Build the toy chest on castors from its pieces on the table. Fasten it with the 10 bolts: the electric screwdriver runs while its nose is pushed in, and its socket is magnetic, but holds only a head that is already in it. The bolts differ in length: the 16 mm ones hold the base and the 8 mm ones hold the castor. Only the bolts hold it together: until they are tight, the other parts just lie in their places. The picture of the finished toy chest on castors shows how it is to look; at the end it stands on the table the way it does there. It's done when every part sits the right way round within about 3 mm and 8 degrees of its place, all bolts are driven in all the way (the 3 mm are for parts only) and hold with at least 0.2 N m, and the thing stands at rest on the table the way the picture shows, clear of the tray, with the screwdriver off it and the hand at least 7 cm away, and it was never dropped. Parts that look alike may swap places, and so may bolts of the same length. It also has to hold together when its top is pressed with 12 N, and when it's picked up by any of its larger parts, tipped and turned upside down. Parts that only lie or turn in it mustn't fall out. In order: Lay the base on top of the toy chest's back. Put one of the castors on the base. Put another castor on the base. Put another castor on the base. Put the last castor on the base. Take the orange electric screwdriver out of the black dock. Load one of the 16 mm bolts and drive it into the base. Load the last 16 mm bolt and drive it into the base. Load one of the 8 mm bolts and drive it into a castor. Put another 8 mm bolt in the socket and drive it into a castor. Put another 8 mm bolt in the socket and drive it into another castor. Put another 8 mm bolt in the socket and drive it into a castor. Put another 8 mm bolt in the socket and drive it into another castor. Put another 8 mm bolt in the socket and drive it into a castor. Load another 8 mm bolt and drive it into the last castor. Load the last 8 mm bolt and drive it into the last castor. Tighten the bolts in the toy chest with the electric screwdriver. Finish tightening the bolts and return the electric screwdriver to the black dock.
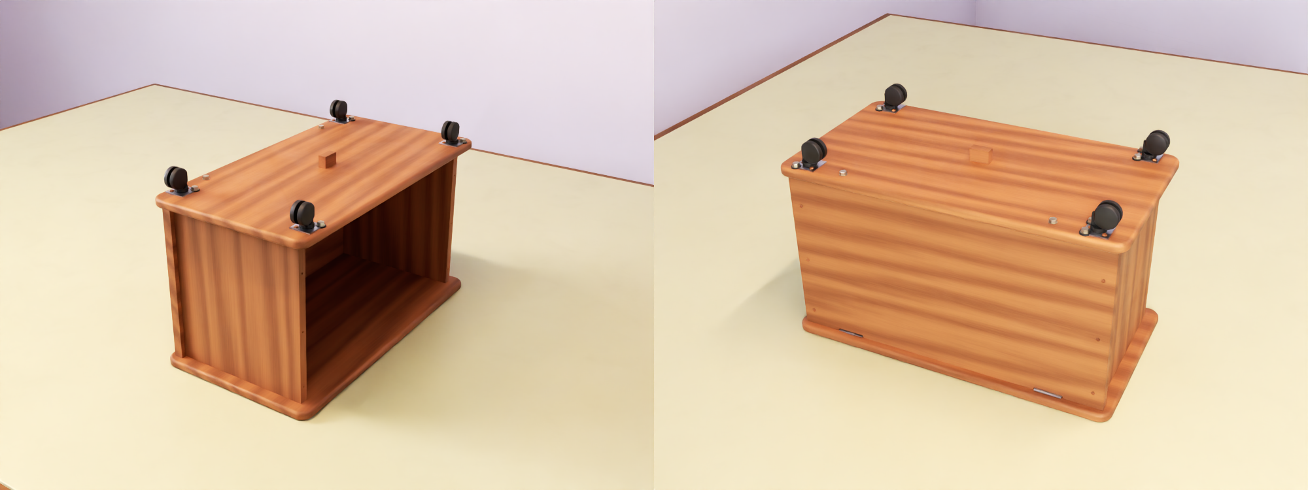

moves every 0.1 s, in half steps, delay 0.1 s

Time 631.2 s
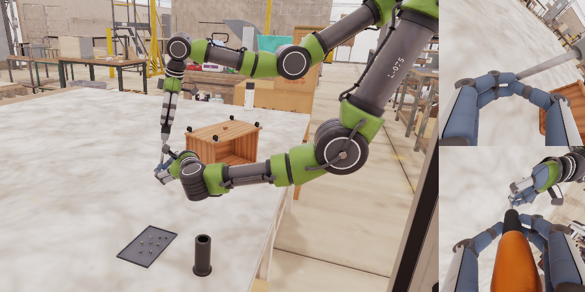C522 R462576489489588453518456412019t500481644i512519646m488515646e559527501 L461609473433541562542452577000t500503629i512497631m488497631e568561406

R500500502502484509500
R502500500500504498500
R504498499499512494500 L504496501t500501500i500500499m500501499
R504498499500502500500i500485495
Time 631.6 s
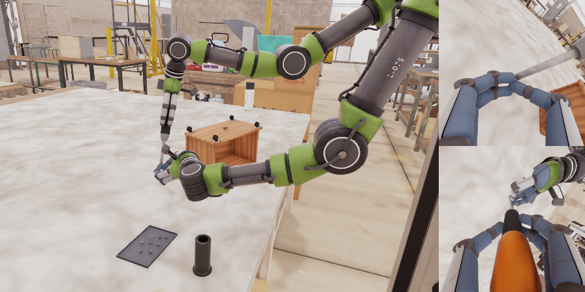C522 R462577489489588453520456413019t500481644i512519646m488515646e559527501 L460610473433541562542452577000t500504629i512495632m488495631e568561406

R504500499501492504500 Lt500500499i500502498
Lt500499500
R504498501502496502500 Lt500496498i500506497m500505498
hold
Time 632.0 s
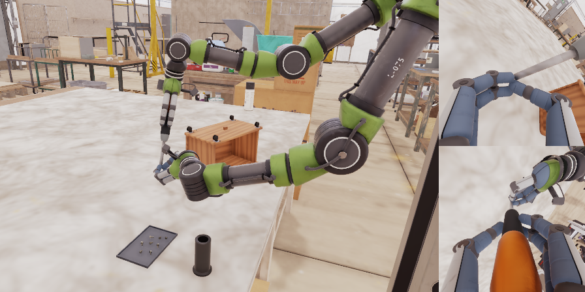C522 R462577489489588453520456413019t500481644i512519646m488515646e559527501 L461609473433541562542452577000t500504628i512495632m488496631e568561406

Lt500497499
Li500505497
hold
Lm500503499
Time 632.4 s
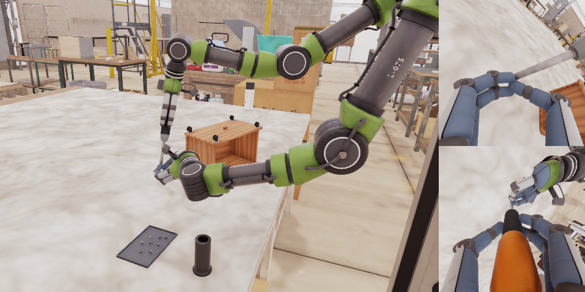C522 R462577489488588453521456413019t500481644i512519646m488515646e559527501 L461609473433541562542452577000t500504629i512495632m488497631e568561406

Lt500498499i500504497m500502499
L502496500
L502498498
L502500498
L501504496t500499500
L501508496i500503498
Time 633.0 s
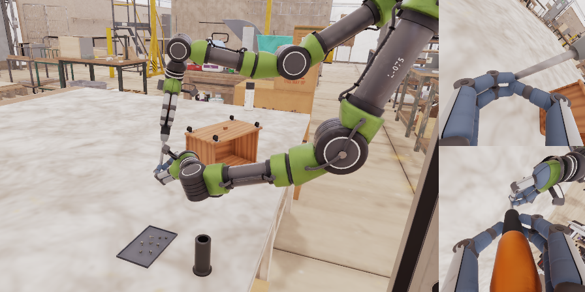C522 R462577489488588453521456413019t500481644i512519646m488515646e559527501 L461610473433541562542452577000t500504629i512496632m488497631e568561406

L499510494t500502500i500500499m500499499
L501514494
L503514493t500501500
L506514491t500499500
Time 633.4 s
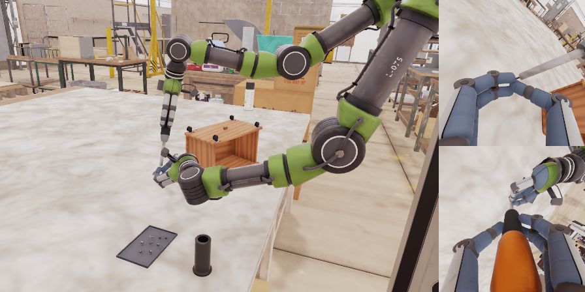C522 R462577489489588453521456413019t500481644i512519646m488515646e559527501 L460612472433541562542452577000t500505629i512496631m488496630e566560406

L503510493i500501499m500501500
L503508494
hold
hold
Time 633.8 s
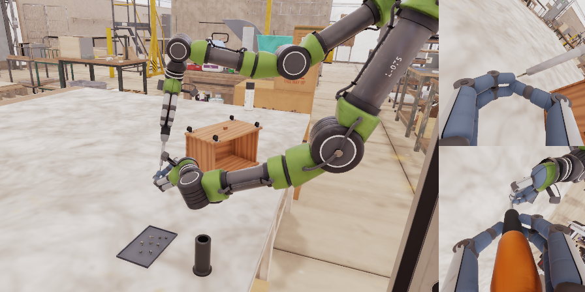C522 R462577489489588453521456413019t500481644i512519646m488515646e559527501 L460614471433541562542452577000t500505629i512496630m488496631e565560405

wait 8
Ri500485494
hold
hold
hold
hold
hold
hold
R506490503
R507484507
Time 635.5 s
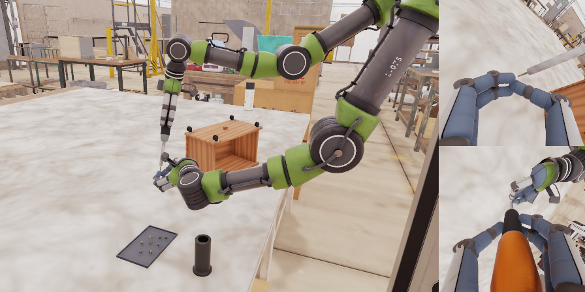C522 R462577489489588453521456413019t500481644i512519646m488515646e559527501 L460614471433541562542452577000t500505629i512496630m488496631e565560405

R510468520
R515454536502502500500
R527444560508502502500
R541442581512502500500
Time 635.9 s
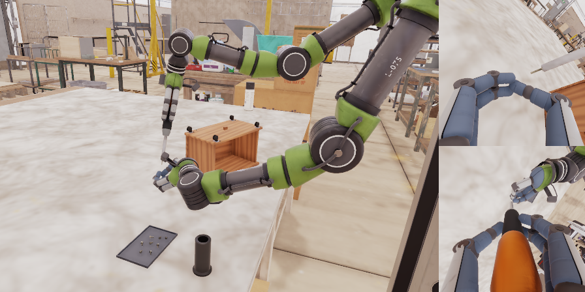C522 R463572493488588454521457412019t500481644i512519646m488515646e559528502 L460614471433541562542452577000t500505629i512496630m488496631e565560405

R552444602515500497500
R556444613515500497500
R556450619515500495500
R558454621517500497500
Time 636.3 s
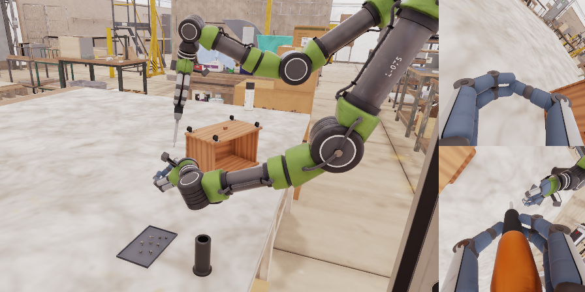C522 R471563509488592462520464409019t500481644i512519646m488515646e563532507 L460614471433541562542452577000t500505629i512496630m488496631e565560405

R556456619517500495500
R557458617517498495500
R557462617517500495500
R558468619517500497500
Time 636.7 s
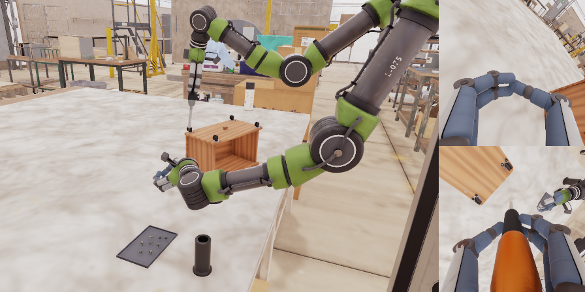C522 R481556530491595471519473406019t500481644i512519646m488515646e566535514 L460614471433541562542452577000t500505629i512496630m488496631e565560405

R562474620517500497500
R562476620517500497500
R562480620519500496500
R560486622519500496500
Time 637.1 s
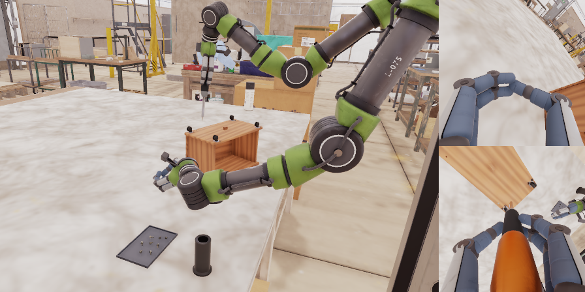C522 R491552550492598480519482403019t500481644i512519646m488515646e570537521 L460614471433541562542452577000t500505629i512496630m488496631e565560405

R560494620519500496500
R560500620517500497500
R563508616517500497500
R562514610517500497500
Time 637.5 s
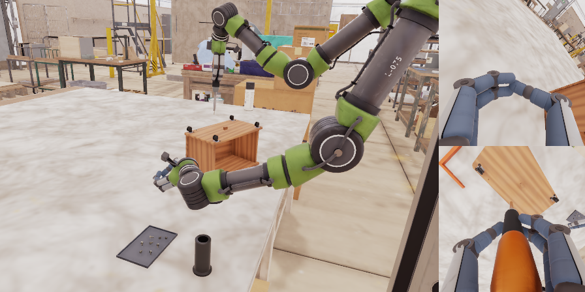C522 R501552571495599490519492402019t500481644i512519646m488515646e574539528 L460614471433541562542452577000t500505629i512496630m488496631e565560405

R548526581513500496500
R529536548
R513534519504500499500
R506524503
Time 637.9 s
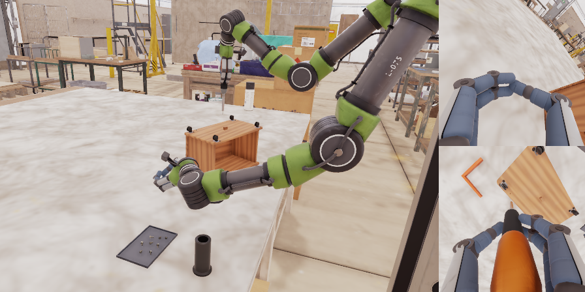C522 R509557585497600497519497402019t500481644i512519646m488515646e580542532 L460614471433541562542452577000t500505629i512496630m488496631e565560405

hold
hold
R502496498
hold
hold
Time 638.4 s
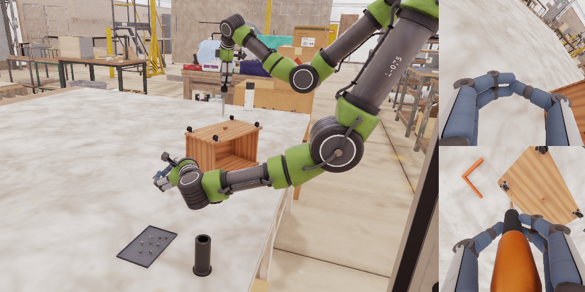C522 R509559585497600498519498402019t500481644i512519646m488515646e581543532 L460614471433541562542452577000t500505629i512496630m488496631e565560405

hold
hold
hold
hold
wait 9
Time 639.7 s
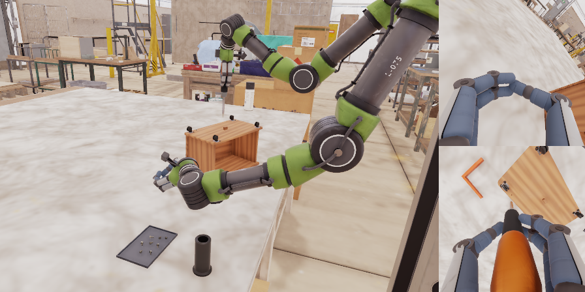C522 R509559585497600498519498402019t500481644i512519646m488515646e581543532 L460614471433541562542452577000t500505629i512496630m488496631e565560405

hold
hold
hold
hold
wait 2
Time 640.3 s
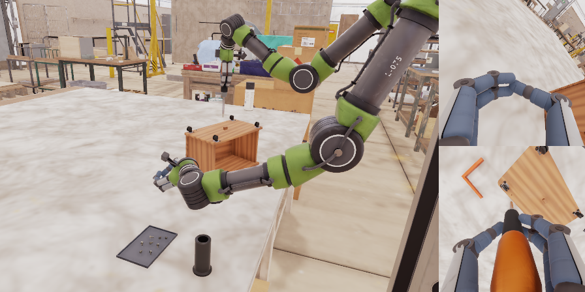C522 R509559585497600498519498402019t500481644i512519646m488515646e581543532 L460614471433541562542452577000t500505629i512496630m488496631e565560405

hold
hold
hold
hold
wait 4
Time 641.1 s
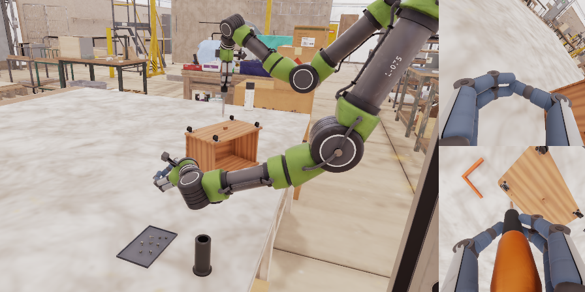C522 R509559585497600498519498402019t500481644i512519646m488515646e581543532 L460614471433541562542452577000t500505629i512496630m488496631e565560405

R513496498
R529496497
R535496497
R527496497
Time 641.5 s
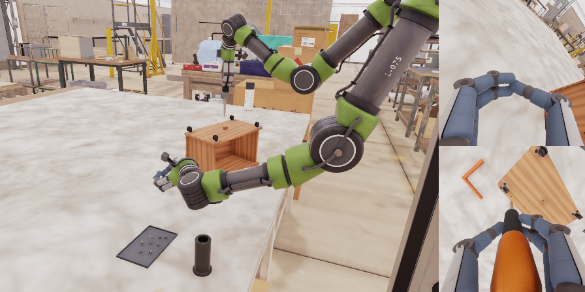C522 R511559585497600498519498402019t500481644i512519646m488515646e582544532 L460614471433541562542452577000t500505629i512496630m488496631e565560405

hold
hold
hold
hold
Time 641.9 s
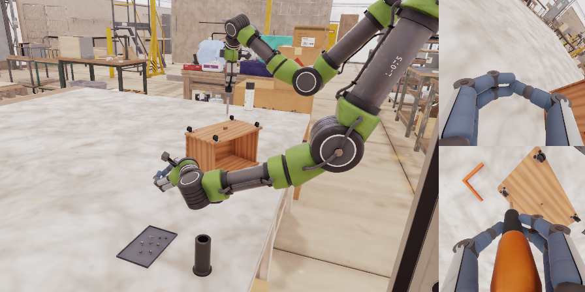C522 R514559585496600498519498402019t500481644i512519646m488515646e584546531 L460614471433541562542452577000t500505629i512496630m488496631e565560405

hold
hold
hold
hold
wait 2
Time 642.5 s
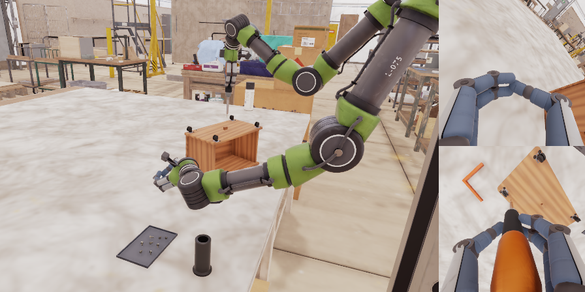C522 R514559585497600498519498402019t500481644i512519646m488515646e584546531 L460614471433541562542452577000t500505629i512496630m488496631e565560405

hold
hold
hold
hold
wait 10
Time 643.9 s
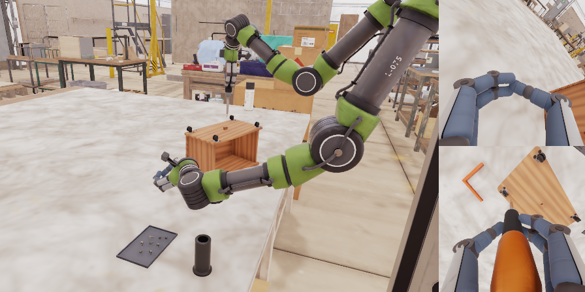C522 R514559585497600498519498402019t500481644i512519646m488515646e584546531 L460614471433541562542452577000t500505629i512496630m488496631e565560405

hold
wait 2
R502502498
R505508497
R505512497
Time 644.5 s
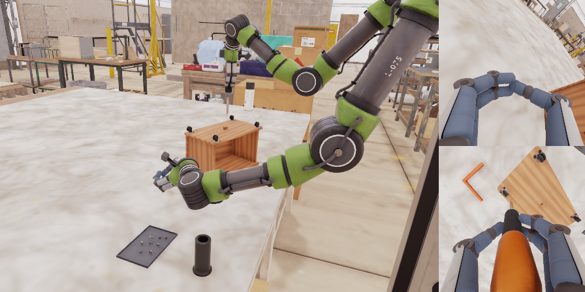C522 R514560585497600498519498402019t500481644i512519646m488515646e584546531 L460614471433541562542452577000t500505629i512496630m488496631e565560405

R503512496
R500508498
R500504498
hold
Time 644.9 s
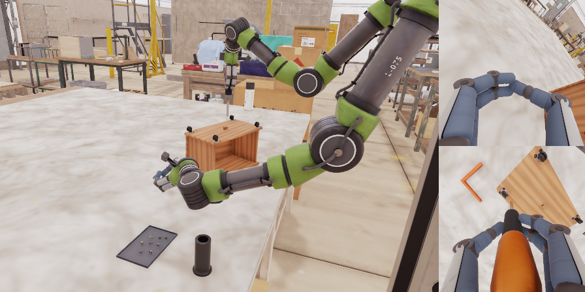C522 R514562585497600498519498402019t500481644i512519646m488515646e585547530 L460614471433541562542452577000t500505629i512496630m488496631e565560405

R502498498
hold
hold
hold
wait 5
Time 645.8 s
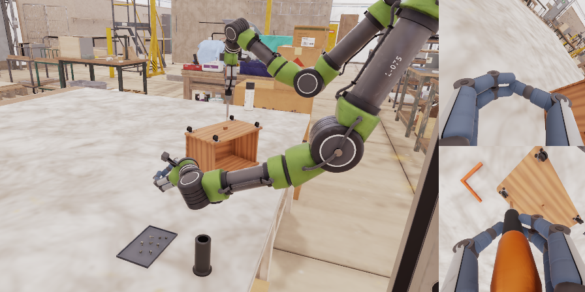C522 R514563585497600498519498402019t500481644i512519646m488515646e585547530 L460614471433541562542452577000t500505629i512496630m488496631e565560405

hold
hold
hold
hold
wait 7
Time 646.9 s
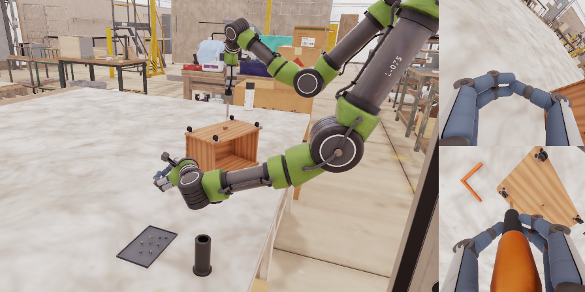C522 R514563585497600498519498402019t500481644i512519646m488515646e585547530 L460614471433541562542452577000t500505629i512496630m488496631e565560405

hold
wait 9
R502494500
hold
hold
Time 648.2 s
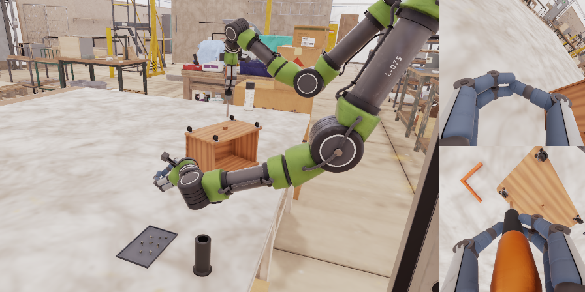C522 R514563585497600498519498402019t500481644i512519646m488515646e585547530 L460614471433541562542452577000t500505629i512496630m488496631e565560405

R502498498
hold
hold
hold
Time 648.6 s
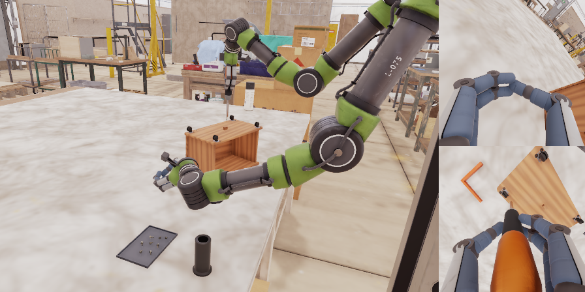C522 R514563585497600498519498402019t500481644i512519646m488515646e585547531 L460614471433541562542452577000t500505629i512496630m488496631e565560405

hold
hold
hold
hold
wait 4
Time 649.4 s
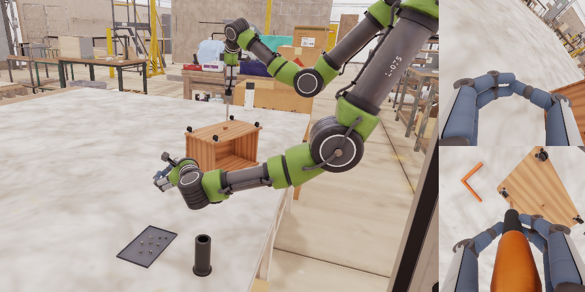C522 R514563585497600498519498402019t500481644i512519646m488515646e585547530 L460614471433541562542452577000t500505629i512496630m488496631e565560405

hold
hold
hold
hold
hold
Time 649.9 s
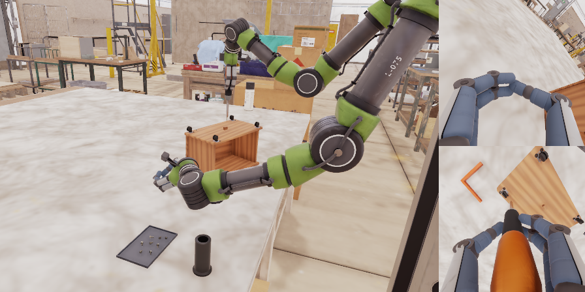C522 R514563585497600498519498402019t500481644i512519646m488515646e585547530 L460614471433541562542452577000t500505629i512496630m488496631e565560405

hold
R502492498
R503490496
hold
R501492496
hold
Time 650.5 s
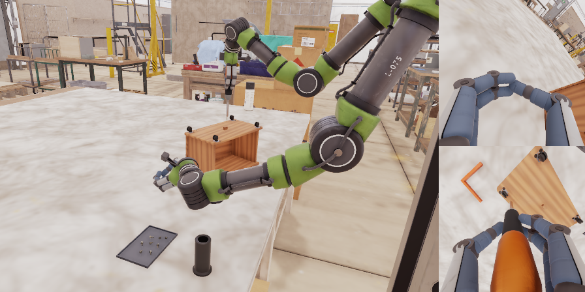C522 R514562585497600498519498402019t500481644i512519646m488515646e585547531 L460614471433541562542452577000t500505629i512496630m488496631e565560405

hold
hold
hold
hold
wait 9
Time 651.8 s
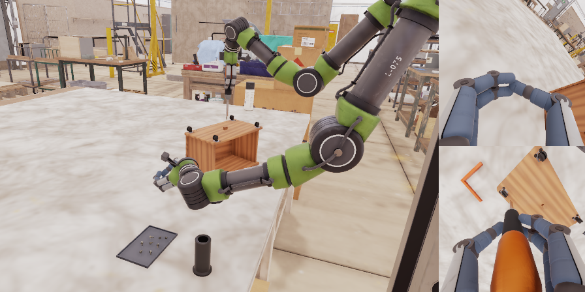C522 R513562585497600498519498402019t500481644i512519646m488515646e585546531 L460614471433541562542452577000t500505629i512496630m488496631e565560405

hold
hold
hold
Ri500484494
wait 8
R504498501
R504500501
R504502501
hold
hold
R502498498
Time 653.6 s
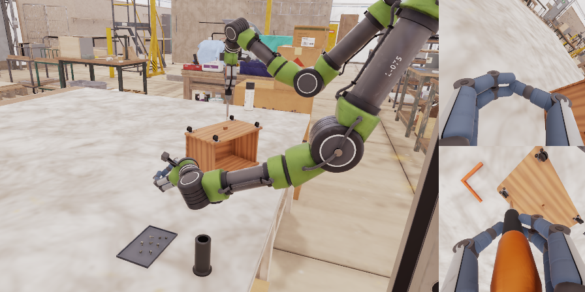C522 R514563585497600498519498402019t500481644i512519646m488515646e585547531 L460614471433541562542452577000t500505629i512496630m488496631e565560405

hold
hold
hold
hold
hold
